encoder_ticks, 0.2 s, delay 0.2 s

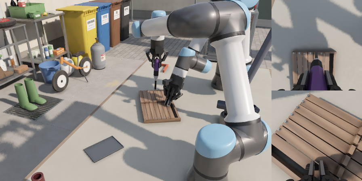R joints 35 12 142 178 80 -23, 323 -17 813, 22 38 -90, 87 -50 0, 9. L joints 46 28 76 106 90 162, 442 -165 959, 2 -1 -100, -90 -44 -1, 28. Camera 72 1046 1454, 34 -82 -47, -93 -38 -2
2448,2180,3667,4075,2953,1791,9,2570,2371,2918,3255,3075,3892,28

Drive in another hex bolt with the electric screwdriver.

2450,2196,3668,4087,2954,1792,10,2570,2374,2925,3265,3075,3892,18
